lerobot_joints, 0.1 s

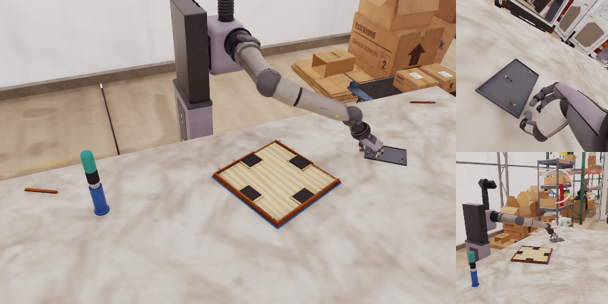R joints 78 102 82 76 -81 -36 22, 377 -609 25, 12 24 -96, 71 -70 -8, 4, tips 15 27 90, 15 51 92, 5 37 62, -8 34 55. Torso joints 676. Base. Camera -491 -1497 914, 27 74 -61, 94 -35 0
{"j1.pos": 78.2, "j2.pos": 101.7, "j3.pos": 81.6, "j4.pos": 76.2, "j5.pos": -80.7, "j6.pos": -36.2, "j7.pos": 21.6, "grip.pos": 5, "thumb_x.pos": 14.5, "thumb_y.pos": 27.2, "thumb_z.pos": 90.3, "index_x.pos": 15.3, "index_y.pos": 51.5, "index_z.pos": 91.9, "middle_x.pos": 5.1, "middle_y.pos": 36.6, "middle_z.pos": 62.1, "ring_x.pos": -8.2, "ring_y.pos": 34.1, "ring_z.pos": 55.0, "t1.pos": 676.0, "forward.pos": 0.0, "left.pos": 0.0, "turn_left.pos": 0.0}

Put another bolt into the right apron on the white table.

{"j1.pos": 78.0, "j2.pos": 101.2, "j3.pos": 81.5, "j4.pos": 76.2, "j5.pos": -81.2, "j6.pos": -35.9, "j7.pos": 22.4, "grip.pos": 6, "thumb_x.pos": 14.7, "thumb_y.pos": 26.7, "thumb_z.pos": 91.1, "index_x.pos": 15.7, "index_y.pos": 52.2, "index_z.pos": 92.1, "middle_x.pos": 4.8, "middle_y.pos": 36.7, "middle_z.pos": 61.7, "ring_x.pos": -8.2, "ring_y.pos": 34.0, "ring_z.pos": 55.1, "t1.pos": 676.0, "forward.pos": 0.0, "left.pos": 0.0, "turn_left.pos": 0.0}
